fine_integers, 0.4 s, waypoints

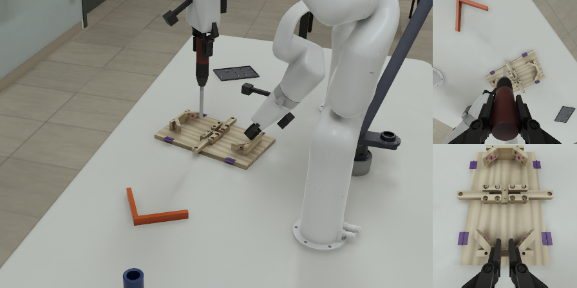R 282 9 75, 53 -15 -83, -28 -96 -1, 11. L 421 78 337, 0 0 -100, 69 -72 0, 34. Camera 65 1464 896, 19 -84 -51, -97 -24 4
28225,897,7485,29071,-4209,8752,1123,42131,7782,33743,-29137,-11726,-20,3380

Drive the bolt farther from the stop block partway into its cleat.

28220,614,6889,29109,-4286,8478,1127,42620,1239,30698,-29117,-11708,49,0
